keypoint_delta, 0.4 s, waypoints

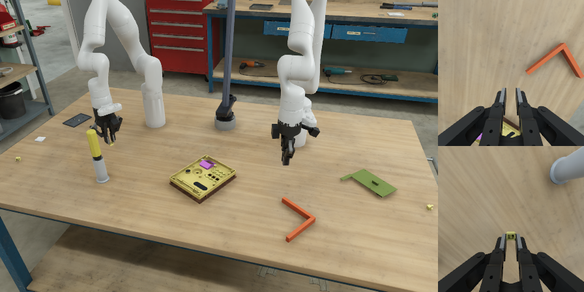R -446 721 1151, -1 100 0, -75 0 -67, 15. L 217 660 922, 1 100 -1, -1 -1 -100, 16. Camera 812, -1 55 83, 100 1 0

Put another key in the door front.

R611501492484499492521499501 L500500500
